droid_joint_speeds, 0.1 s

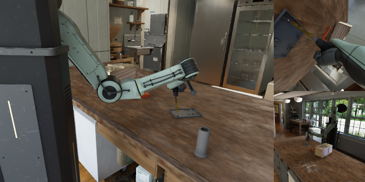R joints 85 28 83 60 -97 -163, 339 -595 129, 71 -60 -38, 49 80 -34, 0, tips 44 76 123, 27 49 78, 7 48 78, -13 45 71. Torso joints 569. Base. Camera -622 -312 425, 95 -3 -32, -3 -100 2

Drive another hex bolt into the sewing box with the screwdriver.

[0.26, -0.15, 0.04, 0.53, 0.32, 0.06, 1.00, 0.000, 0.000, 0.000, 0.000, 0.000, 0.000, 0.000, 0.000, 0.000, 0.000, 0.000, 0.000, 0.000, 0.000, 0.000, 0.00]
